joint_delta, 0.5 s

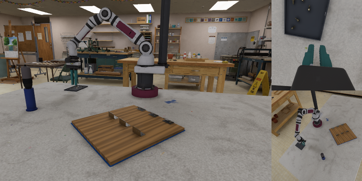R joints 84 46 88 -10 52 77, 58 -461 58, 5 -2 -100, -4 100 -2, 11. Camera 1015 151 295, -95 -20 -26, -21 98 2

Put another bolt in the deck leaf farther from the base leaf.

R546572396405554544500
